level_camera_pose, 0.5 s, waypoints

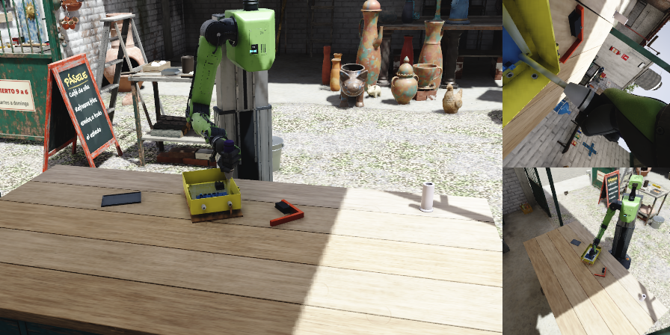R -119 635 1638, -33 7 -94, 94 10 -32, 0, tips 37 65 102, 19 34 73, 6 33 72, -9 30 65. Base. Camera 1590, -1 37 93, 100 3 0
R470659660467507406594510468000t500500500i500500500m500500500r500500500 B500500500

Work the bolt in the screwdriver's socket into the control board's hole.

R470659659467507406594510468000t497506496i503511482m499512485r498514488
